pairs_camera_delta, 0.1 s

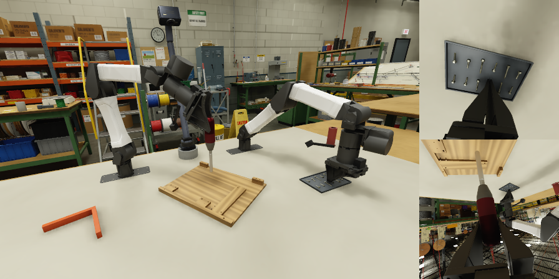R -2 -38 628, 80 59 -9, 34 -32 89, 35. L 438 143 699, 5 94 33, 91 -18 37, 2. Camera 1161, -5 -94 -33

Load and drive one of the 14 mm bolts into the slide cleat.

R: rotation rx=+0.0 ry=+0.0 rz=+0.1 grip=-10 | L: position x=+0 y=+0 z=+0 grip=-2
